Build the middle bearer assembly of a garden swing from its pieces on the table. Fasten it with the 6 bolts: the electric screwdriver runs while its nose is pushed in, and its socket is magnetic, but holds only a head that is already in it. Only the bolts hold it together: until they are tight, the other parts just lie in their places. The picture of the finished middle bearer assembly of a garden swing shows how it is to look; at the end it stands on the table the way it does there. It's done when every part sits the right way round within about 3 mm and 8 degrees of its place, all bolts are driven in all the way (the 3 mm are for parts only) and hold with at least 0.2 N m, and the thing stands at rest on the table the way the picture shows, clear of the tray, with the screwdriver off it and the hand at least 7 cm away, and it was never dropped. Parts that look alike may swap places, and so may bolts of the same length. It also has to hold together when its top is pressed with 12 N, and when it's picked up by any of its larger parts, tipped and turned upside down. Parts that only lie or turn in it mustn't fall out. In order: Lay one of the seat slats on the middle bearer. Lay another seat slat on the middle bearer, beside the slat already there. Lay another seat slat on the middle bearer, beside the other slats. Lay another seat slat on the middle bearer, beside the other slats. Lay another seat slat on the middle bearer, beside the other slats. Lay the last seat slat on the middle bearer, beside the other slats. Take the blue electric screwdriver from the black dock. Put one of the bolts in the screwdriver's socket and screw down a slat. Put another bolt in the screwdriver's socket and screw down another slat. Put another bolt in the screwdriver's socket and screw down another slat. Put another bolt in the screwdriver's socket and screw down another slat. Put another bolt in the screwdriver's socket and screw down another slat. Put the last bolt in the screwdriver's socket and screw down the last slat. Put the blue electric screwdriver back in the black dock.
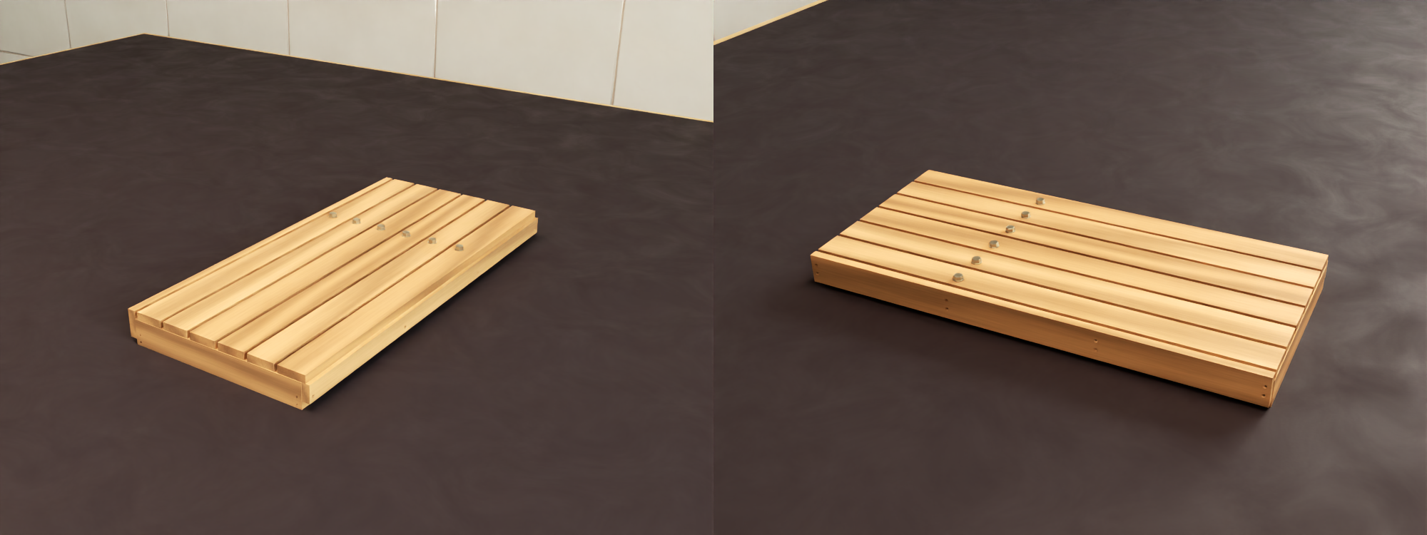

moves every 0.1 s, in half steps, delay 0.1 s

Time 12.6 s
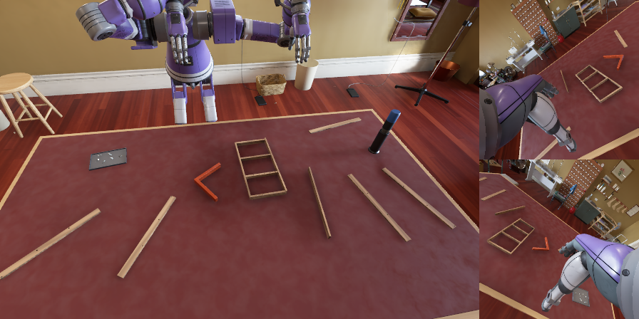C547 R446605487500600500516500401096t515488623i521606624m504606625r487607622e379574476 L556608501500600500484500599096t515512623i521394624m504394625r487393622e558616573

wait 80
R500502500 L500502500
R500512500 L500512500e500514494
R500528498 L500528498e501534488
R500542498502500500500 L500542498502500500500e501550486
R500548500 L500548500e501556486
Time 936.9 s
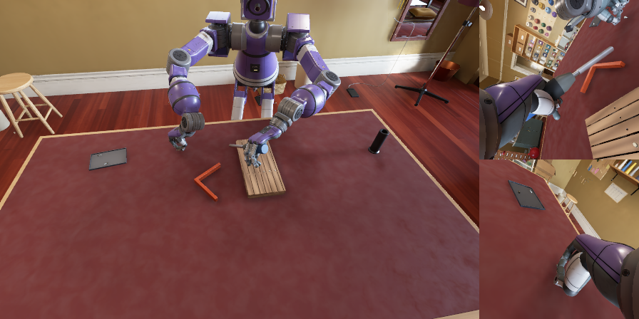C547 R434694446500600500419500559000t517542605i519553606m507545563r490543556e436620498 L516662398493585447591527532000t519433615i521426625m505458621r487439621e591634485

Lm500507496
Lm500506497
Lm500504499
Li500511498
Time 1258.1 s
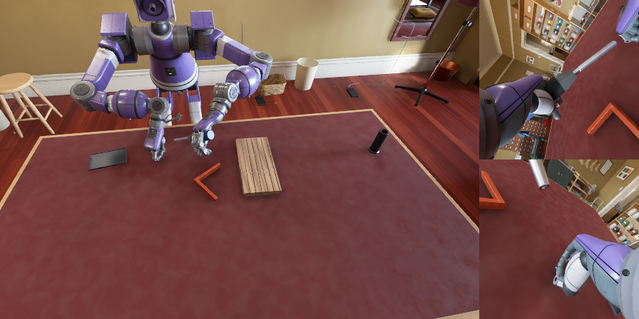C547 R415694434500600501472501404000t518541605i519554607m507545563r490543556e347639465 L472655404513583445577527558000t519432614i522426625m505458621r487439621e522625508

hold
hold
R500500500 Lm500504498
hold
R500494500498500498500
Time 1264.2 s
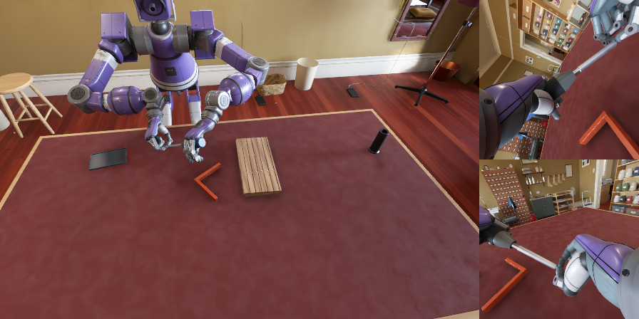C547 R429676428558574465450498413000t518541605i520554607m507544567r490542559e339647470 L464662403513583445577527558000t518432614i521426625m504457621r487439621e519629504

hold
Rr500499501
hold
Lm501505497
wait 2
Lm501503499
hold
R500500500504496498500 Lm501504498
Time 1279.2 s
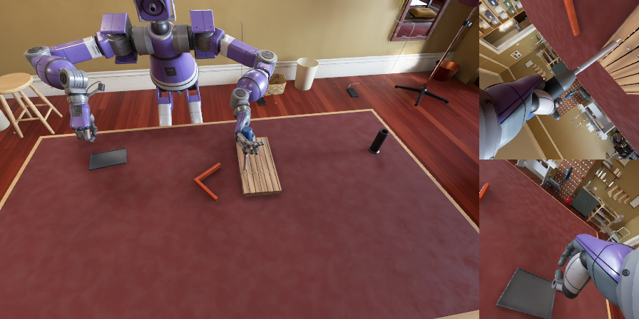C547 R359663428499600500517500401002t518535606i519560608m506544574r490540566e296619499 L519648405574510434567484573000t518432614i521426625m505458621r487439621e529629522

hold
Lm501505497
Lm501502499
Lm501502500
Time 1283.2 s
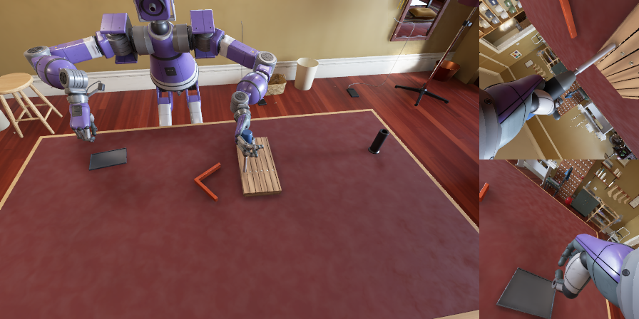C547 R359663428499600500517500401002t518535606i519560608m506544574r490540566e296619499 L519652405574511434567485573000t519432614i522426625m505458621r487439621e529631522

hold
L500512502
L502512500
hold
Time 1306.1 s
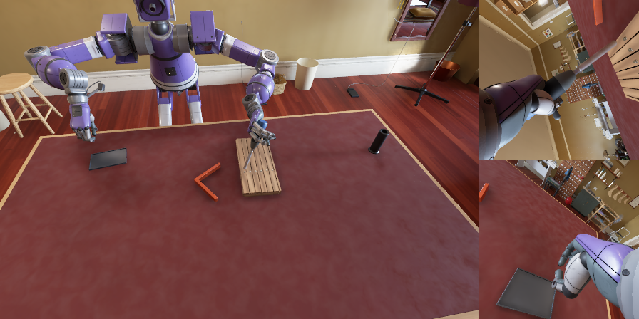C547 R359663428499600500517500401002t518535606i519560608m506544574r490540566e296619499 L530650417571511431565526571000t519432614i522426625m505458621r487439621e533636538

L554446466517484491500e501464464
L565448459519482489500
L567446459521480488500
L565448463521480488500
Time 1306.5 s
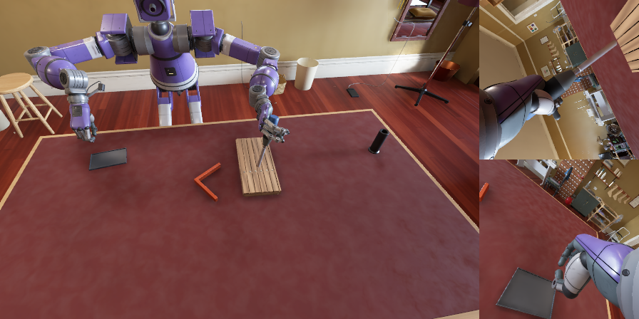C547 R359663428499600500517501401002t518535606i519560608m506544574r490540566e296619499 L542639410580512441558512581000t519432614i522426625m505458621r487439621e533629531

L563448463521480486500
L563452461521482486500
L551458464517484489500
L540466471513486491500
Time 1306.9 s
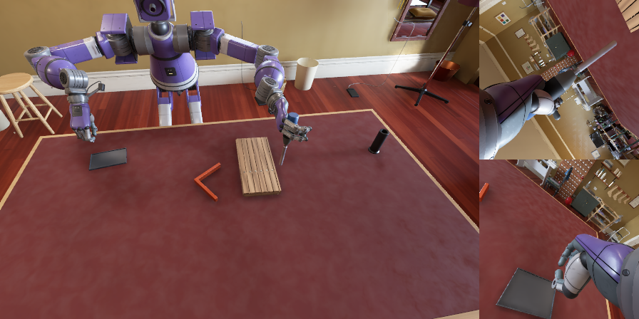C547 R359663428499600500517500401002t518535606i519560608m506544574r490540566e296619499 L557628402589511456545493589000t519432614i522426625m505458621r487439621e529622518

L529476480510490495500
L517486489506494498500
hold
L500498500
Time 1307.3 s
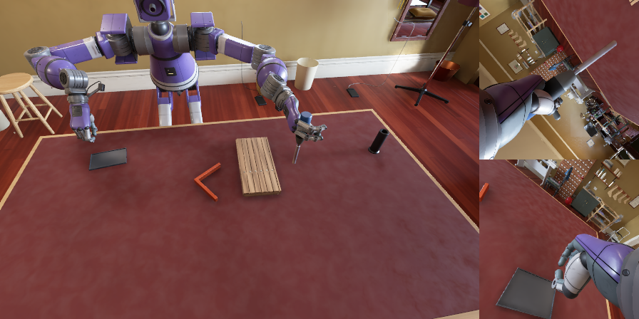C547 R359663428499600500517500401002t518535606i519560608m506544574r490540566e296619499 L564622397593509464537484591000t519432614i522426625m505458621r487439621e525618510

hold
hold
L500498500
B500501501
B501504502
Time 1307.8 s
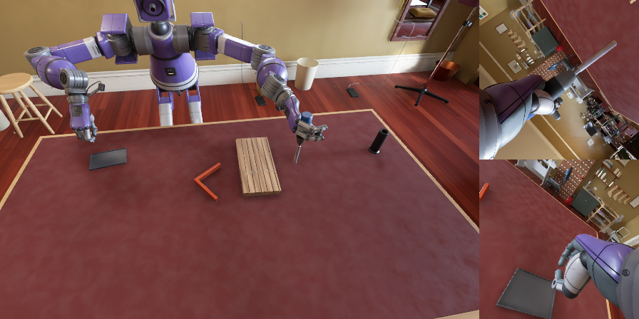C547 R359663428499600500517501401002t518535606i519560608m506544574r490540566e296619499 L564622397593509464537484591000t519432614i522426625m505458621r487439621e525618510

B501508505
B502513507
B502518510
B502522512
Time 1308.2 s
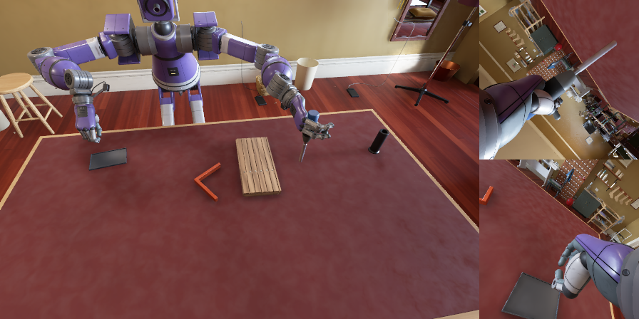C547 R366663427500600500518500402002t518535606i519560608m506544574r490540566e300619497 L571622400593509466535484592000t519432614i522426625m505458621r487439621e529618512

B503525514
B504528516
B504531517
B504533518
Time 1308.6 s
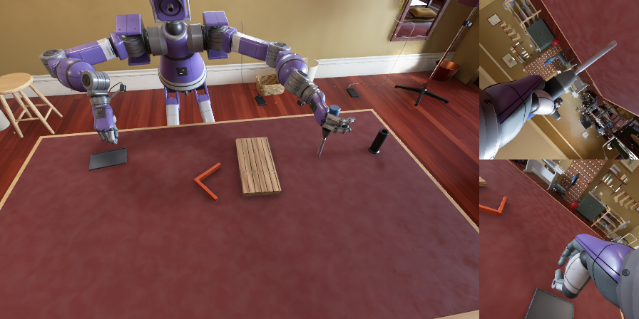C547 R384663426499600500523501403002t518535606i519560608m506544574r490540566e314619493 L591622408595509470531484594000t519432614i522426625m505458621r487439621e542618517

R500500502498500500500 B504534519
B504536520
R498500500 B504537521
B504536521
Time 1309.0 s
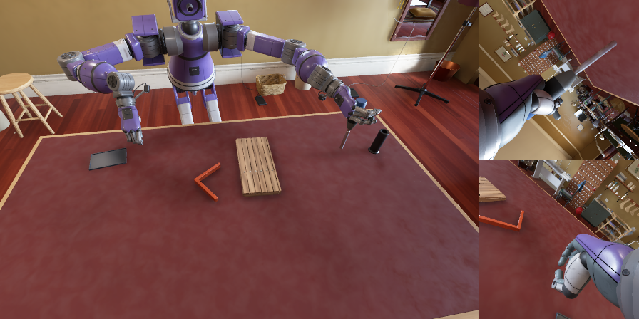C547 R408663426499600500529500404002t518535606i519560608m506544574r490540566e334619489 L615622420597509476526484595000t519432614i522426625m505458621r487439621e560618526

B504536521
B505536520
B504535519
B504533519
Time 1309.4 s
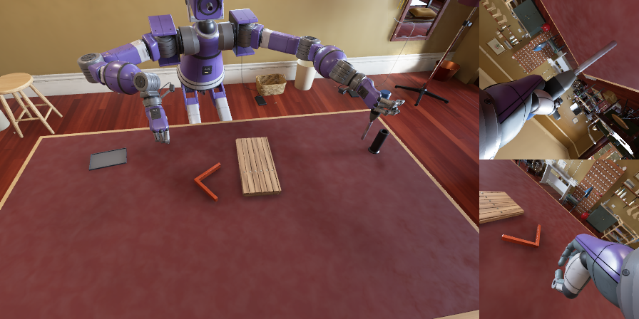C547 R433663427499600500535500406002t518535606i519560608m506544574r490540566e355619485 L640622435598509482520484597000t519432614i522426625m505458621r487439621e578618537

B504530517
B503526515
B503523513
B502520511
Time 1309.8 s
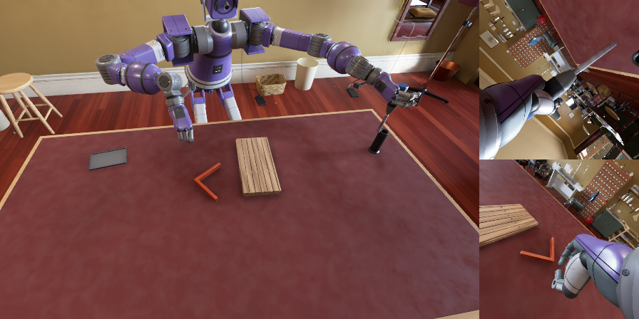C547 R453663429499600500539500408002t518535606i519560608m506544574r490540566e372619483 L660622447599509487515484598000t519432614i522426625m505458621r487439621e593618547

B502516509
B502511506
B501507504
hold
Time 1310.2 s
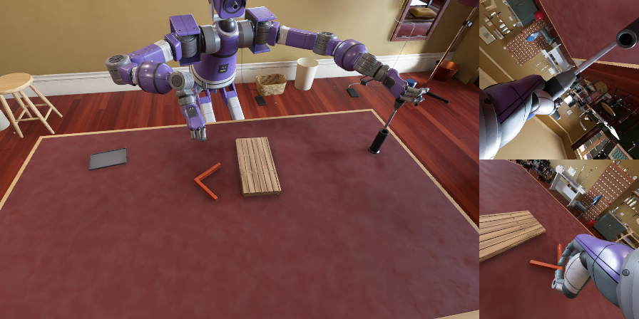C547 R463663430499600499542500409002t518535606i519560608m506544574r490540566e382619482 L669622454599509489512484598000t519432614i522426625m505458621r487439621e601618552

hold
Lt503481487
hold
Lt503481486
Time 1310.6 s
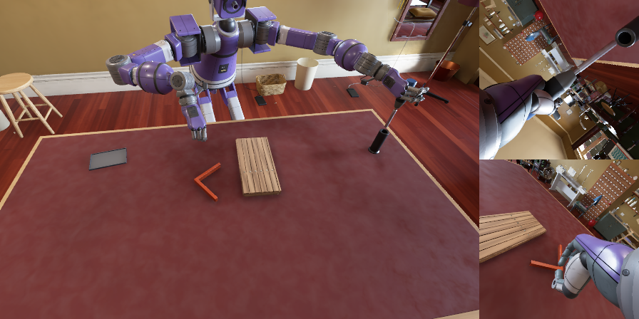C547 R463663430499600499542500409002t518535606i519560608m506544574r490540566e383619482 L669622454599509489512484598000t519432615i522426625m505458621r487439621e601618553

Lt503480485
hold
hold
Lt502481486
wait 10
L498498498
L498500496502500502500
L498500496
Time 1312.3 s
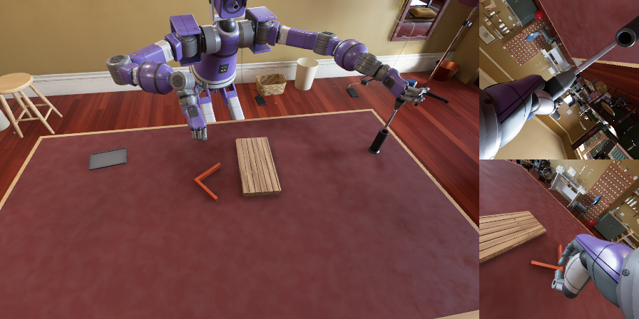C547 R463663430499600499542500409002t518535606i519560608m506544574r490540566e383619482 L669622454599509489512484598000t519432614i522426625m505458621r487439621e602618553

hold
hold
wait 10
L502506502
L506516502
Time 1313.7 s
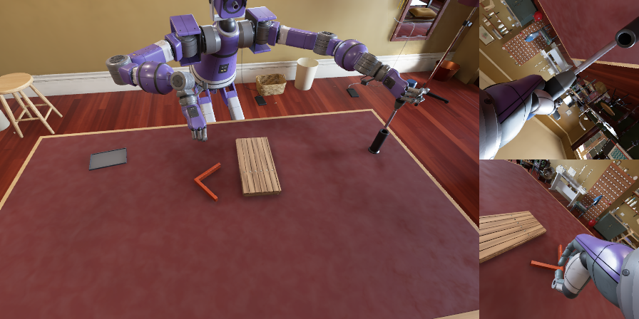C547 R463663430499600499542500409002t518535606i519560608m506544574r490540566e383619482 L669623453599509489512483598000t519432614i522426625m505458621r487439621e601617552

L508528501
L506538502
L504552502
L500558500
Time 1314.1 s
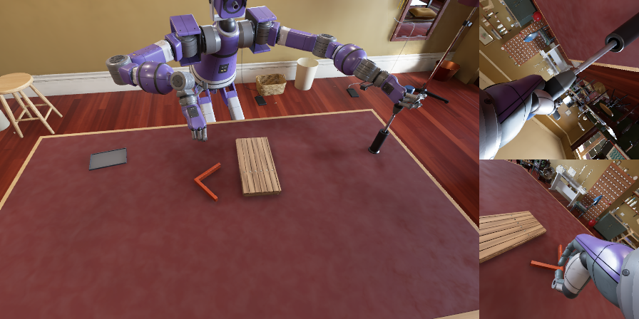C547 R463663430499600499542500409002t518535606i519560608m506544574r490540566e383619482 L670630454599510490512483598000t519432614i522426625m505458621r487439621e601620552

L498562500
L500564498
L500566498
L500562502
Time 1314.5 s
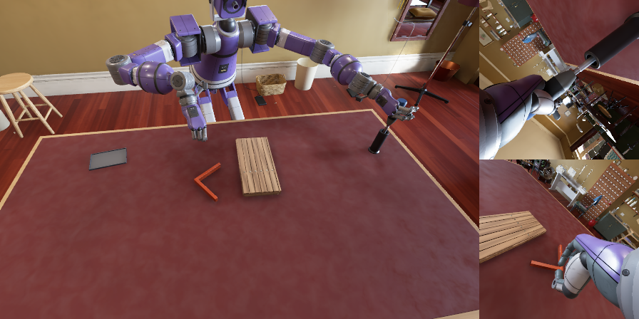C547 R463663430499600499542500409002t518535606i519560608m506544574r490540566e383619482 L671644453599510489512483598000t519432614i522426625m505458621r487439621e600627551

L500548502
L500530500
L500516500
hold
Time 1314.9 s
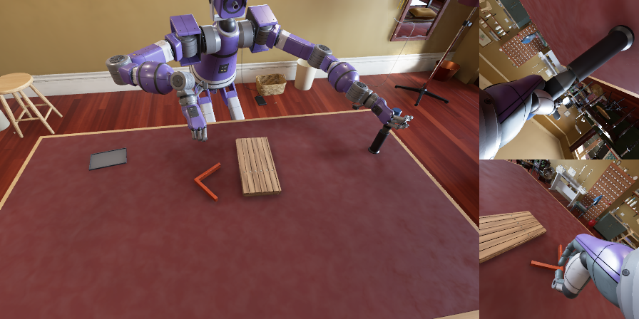C547 R463663430499600499542500409002t518535606i519560608m506544574r490540566e383619482 L671654454599510489512483598000t519432614i522426625m505458621r487439621e598633550

hold
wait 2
L498500500
L498504500
L500506500
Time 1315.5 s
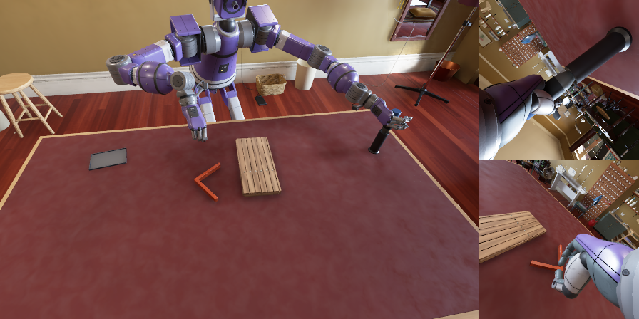C547 R463663430499600499542500409002t518535606i519560608m506544574r490540566e383619482 L671655454599510489512483598000t519432614i522426625m505458621r487439621e598633550

L500508500
L498508500
L500498500t503481487
hold
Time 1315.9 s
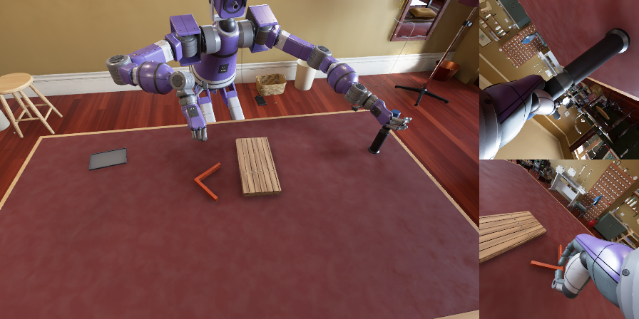C547 R463663430499600499542500409002t518535606i519560608m506544574r490540566e383619482 L671656454599510489512483598000t519432614i522426625m505458621r487439621e598634550

Lt503481486
hold
hold
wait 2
L498500500500500500500t502485490i500508499m500504498
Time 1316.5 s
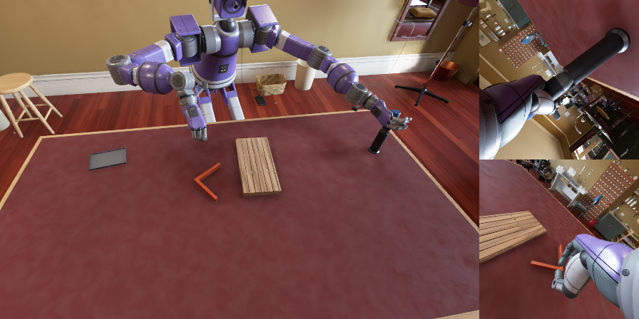C547 R463663430499600499542500409002t518535606i519560608m506544574r490540566e383619482 L671656454599510489512483598000t519432615i522426625m505458621r487439621e598634550

Lt501495497i500503500m500501499
Lt500501500i500499500m500499500
L500500500t500501500i500499500m500499500r500498500
Lt500501500i500498500m500498500r500497500
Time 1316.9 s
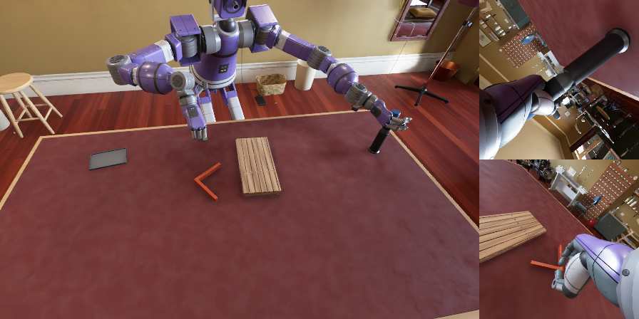C547 R463663430499600499542500409002t518535606i519560608m506544574r490540566e383619482 L670656453599509489512483598000t520434615i522425625m505457621r487439621e598634550

Lt499501500i500498500m500498500r500497500
Lt498510502i500495500m500491501r500494500
Lt497529506i499488500m500477503r500489500
Lt495548507i499480500m500472503r500487500
